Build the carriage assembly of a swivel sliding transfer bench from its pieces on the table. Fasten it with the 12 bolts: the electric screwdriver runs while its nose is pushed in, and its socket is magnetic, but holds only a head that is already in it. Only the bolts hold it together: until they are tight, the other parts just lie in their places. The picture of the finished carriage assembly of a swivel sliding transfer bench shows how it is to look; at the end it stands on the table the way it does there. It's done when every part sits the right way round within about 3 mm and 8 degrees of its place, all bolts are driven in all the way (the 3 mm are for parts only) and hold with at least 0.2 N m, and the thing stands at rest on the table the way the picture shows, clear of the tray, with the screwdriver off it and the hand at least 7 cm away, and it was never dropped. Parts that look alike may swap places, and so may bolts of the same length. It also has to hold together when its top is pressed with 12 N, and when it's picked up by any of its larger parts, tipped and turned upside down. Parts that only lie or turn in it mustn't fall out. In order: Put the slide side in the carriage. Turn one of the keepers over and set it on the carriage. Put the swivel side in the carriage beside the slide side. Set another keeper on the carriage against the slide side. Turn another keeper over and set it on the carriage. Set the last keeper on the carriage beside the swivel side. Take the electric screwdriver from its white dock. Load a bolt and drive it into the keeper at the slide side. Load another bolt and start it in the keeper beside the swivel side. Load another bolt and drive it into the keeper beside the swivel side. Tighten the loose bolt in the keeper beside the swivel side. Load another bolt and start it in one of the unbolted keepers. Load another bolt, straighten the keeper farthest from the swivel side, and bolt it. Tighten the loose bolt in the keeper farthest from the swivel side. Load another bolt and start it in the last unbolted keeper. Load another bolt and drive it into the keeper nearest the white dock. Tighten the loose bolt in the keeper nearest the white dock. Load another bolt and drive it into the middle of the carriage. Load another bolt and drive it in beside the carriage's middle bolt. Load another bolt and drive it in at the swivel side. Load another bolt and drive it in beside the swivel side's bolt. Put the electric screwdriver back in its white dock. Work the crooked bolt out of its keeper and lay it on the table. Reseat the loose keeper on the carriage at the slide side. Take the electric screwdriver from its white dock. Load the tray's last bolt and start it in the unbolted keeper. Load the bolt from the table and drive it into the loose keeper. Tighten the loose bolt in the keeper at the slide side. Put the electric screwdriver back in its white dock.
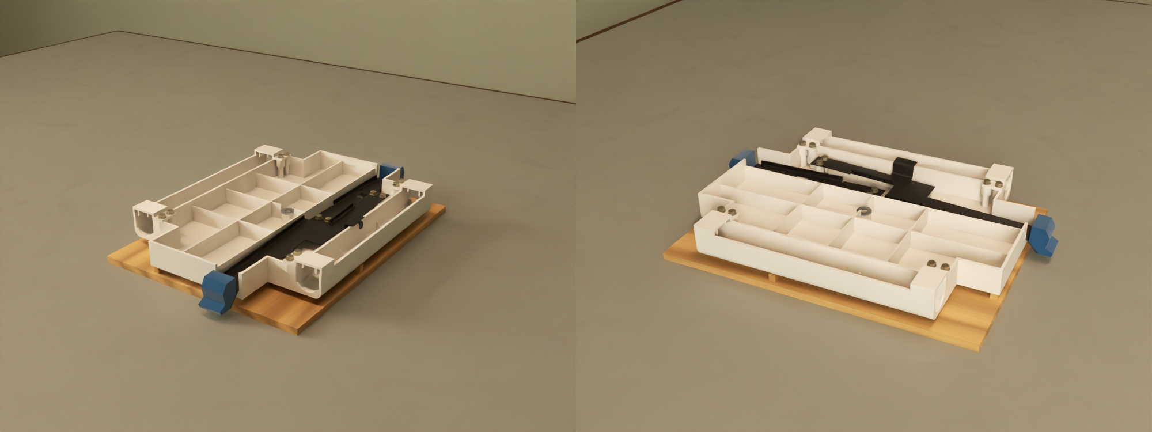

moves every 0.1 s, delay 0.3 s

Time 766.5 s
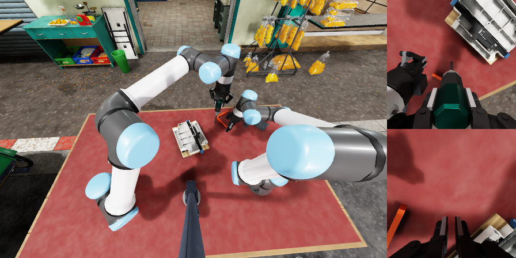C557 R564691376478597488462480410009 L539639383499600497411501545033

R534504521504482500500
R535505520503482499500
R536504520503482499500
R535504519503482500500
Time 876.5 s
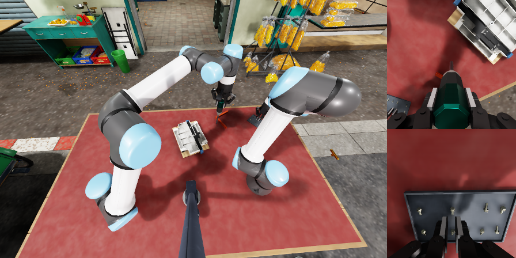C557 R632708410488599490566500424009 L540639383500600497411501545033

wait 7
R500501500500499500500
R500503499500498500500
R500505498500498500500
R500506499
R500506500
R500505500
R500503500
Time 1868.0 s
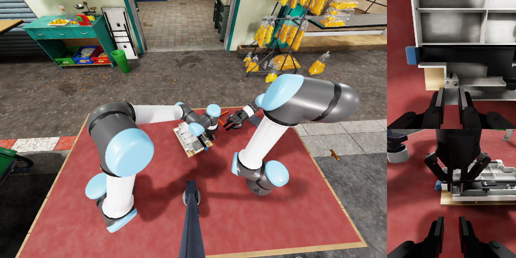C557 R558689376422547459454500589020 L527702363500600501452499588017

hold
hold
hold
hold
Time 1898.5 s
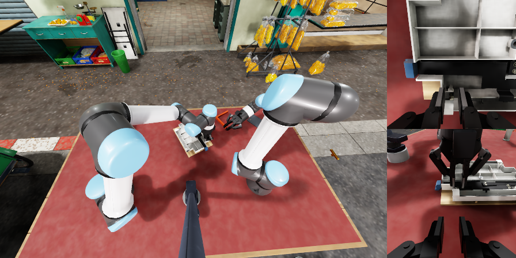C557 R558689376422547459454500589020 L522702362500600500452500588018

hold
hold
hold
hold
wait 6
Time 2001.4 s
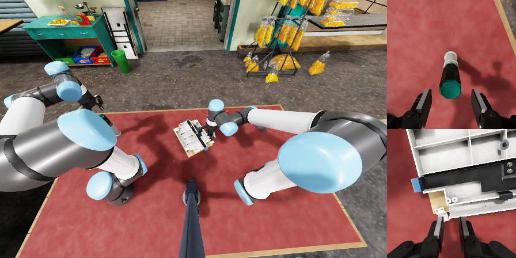C557 R529696363497600496475503597020 L353654382500600501545499589052

R505502500497517502500
R505502499497518502504
R505502499497518502500
R505502500496517501503
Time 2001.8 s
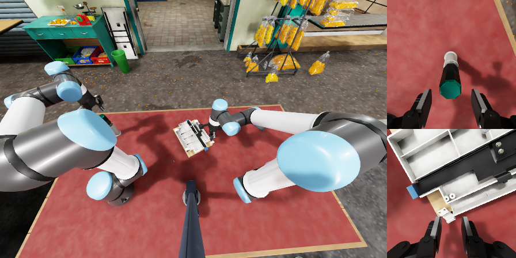C557 R531697363492599493505507600026 L353654382500600501545499589052

R504502500496517501500
R504502499496517501504
R505502499496517501500
R504502499496517501504
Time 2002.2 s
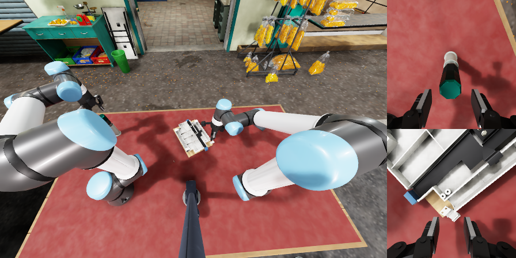C557 R533698363488599490532513594032 L353654382500600501545499589052

R504502499496518501500
R504502499495517501504
R505502500495517501500
R505502500496517501500
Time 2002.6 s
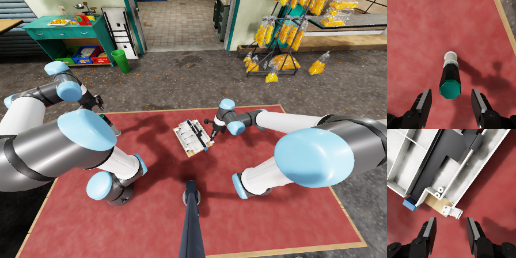C557 R535698363484598488552519583039 L353654382500600501545499589052

R504501500496515501500
R503501500497511501500
R501501500498506501500
R500500500500502500504
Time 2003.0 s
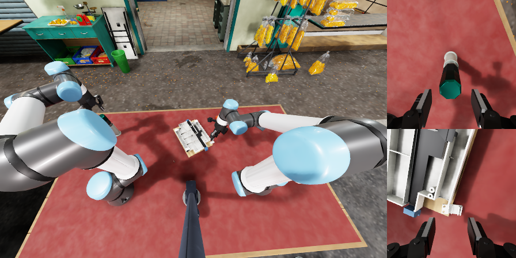C557 R537699362478597486573526563043 L353654382500600502545499589052

hold
R500500500500500500500
hold
R501500500500500500497
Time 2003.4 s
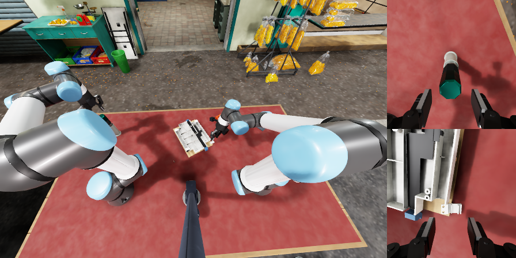C557 R537699362477596486576527559047 L353654382500600501545499589052

hold
R500500500
hold
hold
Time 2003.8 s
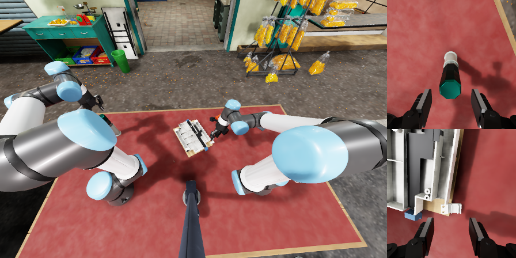C557 R538699362477596486576527559044 L353654382500600501545499589052

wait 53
R499504499
R497509498500500500503
R496515497499501500500
R496518496499501501495
R497516496
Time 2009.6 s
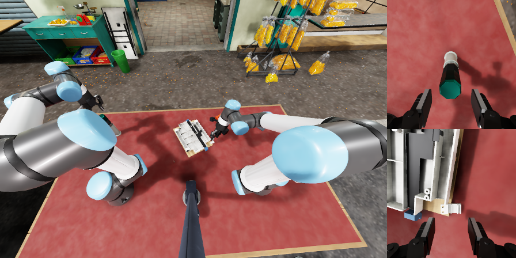C557 R537701362477596486576527559044 L353654382500600501545499589052

R498511498
R498507499
R498506499
hold
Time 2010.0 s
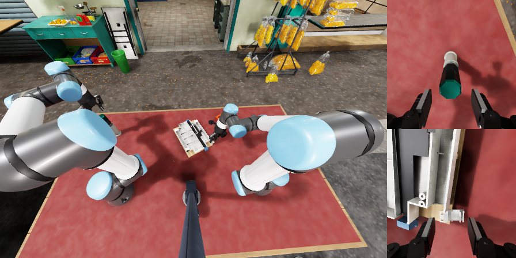C557 R535708361476596485577528558043 L353654382500600501545499589052

hold
hold
hold
hold
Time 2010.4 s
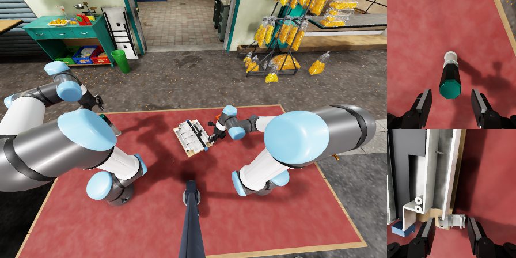C557 R535709360476596485577528558043 L353654382500600501545499589052

hold
R500501500
hold
R499502500
R499502500
R500502500
hold
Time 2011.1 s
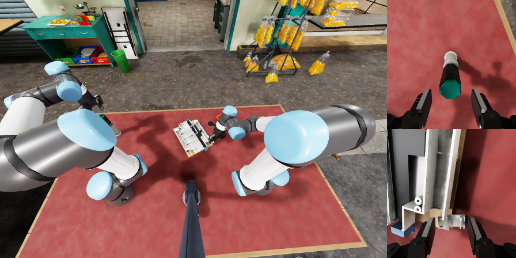C557 R535710361476596485577528558043 L353654382500600501545499589052

hold
R500501500
hold
R500500500
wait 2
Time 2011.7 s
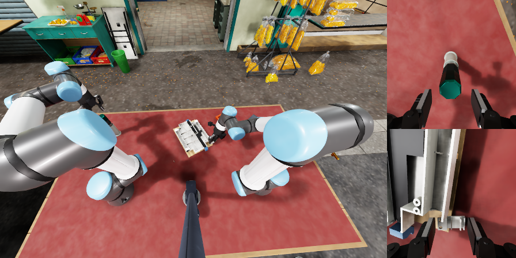C557 R535710361476596485577528558043 L353654382500600501545499589052

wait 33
R500500500500500500495
hold
R500500500501500500460
hold
hold
hold
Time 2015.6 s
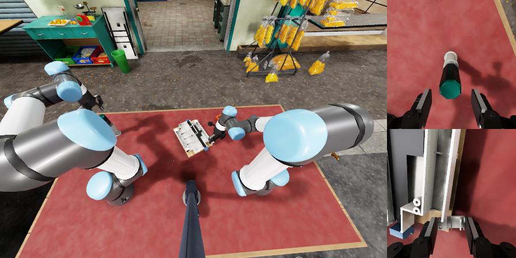C557 R535710360476596486577528558035 L353654382500600501545499589052

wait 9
R501498500
R501496499
R502495499
R502495499
R502495499
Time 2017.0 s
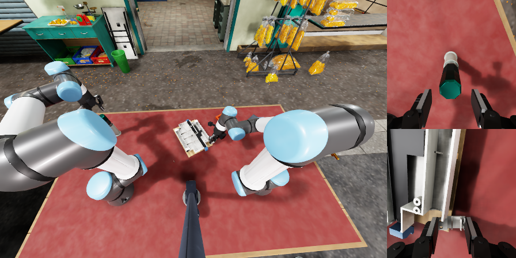C557 R535709360476596486577528558034 L353654382500600501545499589052

hold
R501498500
R500499500
hold
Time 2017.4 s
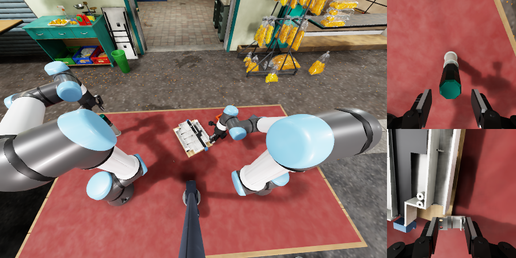C557 R536708360476596486577528558034 L353654382500600501545499589052

hold
hold
hold
hold
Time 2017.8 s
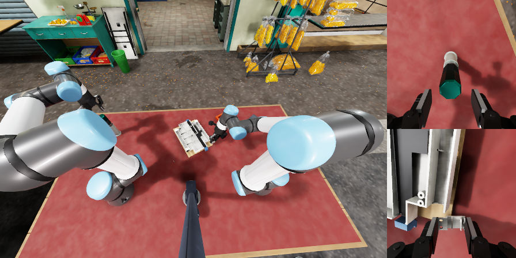C557 R536707360476596486577528558034 L353654382500600501545499589052

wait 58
R501497500 L500497500
R502490500 L500491500
R502481499 L503484501499499499500
R503471498501499501500 L509479501496498496500
R498467498503497502500 L516483502492497493503
R487471500508495505500 L523495503489496490503
R477477503512493507500 L527505503487495488496
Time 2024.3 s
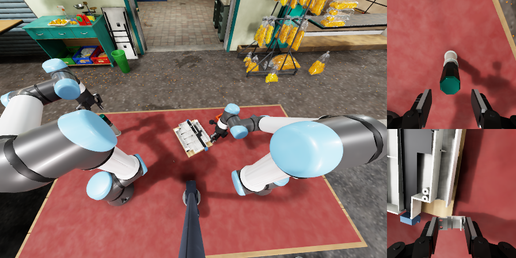C557 R537701360475596487576528558034 L354648382501600500544499590052

R473485504513492508500 L528509502487495487500
R470489505514492509500 L529510502487495487495
R470491504515492509500 L530509503487495487500
R470491504515492509500 L531510503486495487500
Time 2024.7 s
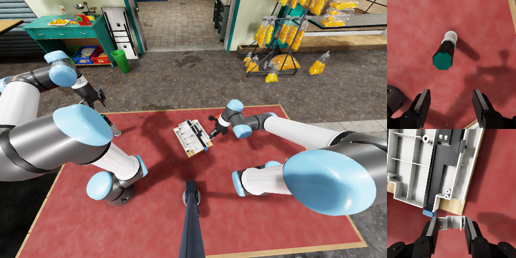C557 R529689360468595499568523570034 L366648383519597482538509592048

R469490505515492510500 L531510503486494486500
R469490505515492509500 L530510503486494487496
R469490504516492509500 L529509503486495487500
R469489504516492509500 L528509503486496487500
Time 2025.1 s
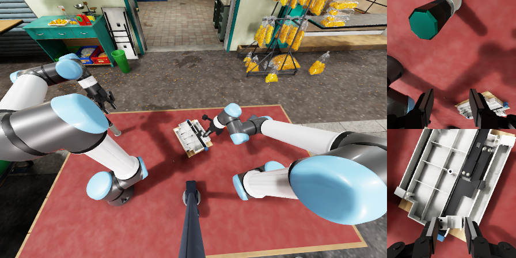C557 R515684363456588515556514582034 L379652384537586466534521592047

R469488504517493508500 L528509504485496487500
R470489504517494507500 L528508504485495488497
R470490505517494507500 L529509504485496488500
R469491506517494506500 L530509504485497488500
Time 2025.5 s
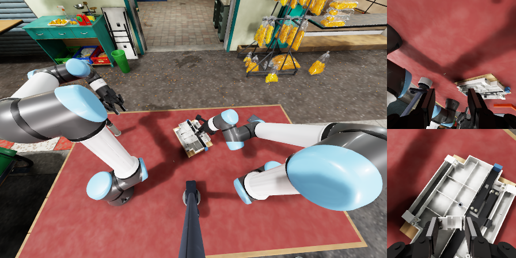C557 R502679364444578529545499589034 L391655385554570453533534588043

R469491506518494506500 L530510505484496488500
R470489505518495506500 L529509505485496489497
R471489504518496505500 L528509504485497489500
R470490504519497504500 L528509504484498488500
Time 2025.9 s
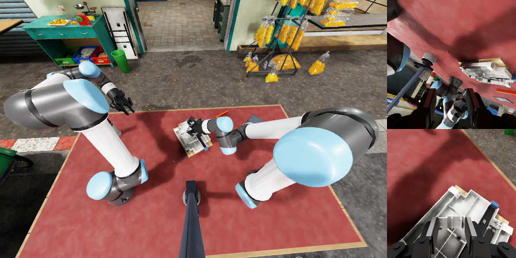C557 R488675366435564542538479590034 L404659387566548442535548580040

R470491504519497504500 L527508504484498489500
R470491504519497504500 L528509504484498489497
R471490503519497505500 L528509503485497489500
R471490503519497505500 L528509502485497489500
